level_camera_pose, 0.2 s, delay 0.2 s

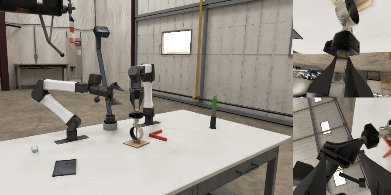R -139 233 1346, 98 16 -10, -16 98 8, 75. L -52 302 1356, 7 76 -65, 100 -1 9, 23. Camera 511, 0 17 99, 100 -2 0
R465558586598516490484598508075 L487575589507576435600499509023

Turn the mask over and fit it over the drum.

L487576589507576435600499509013
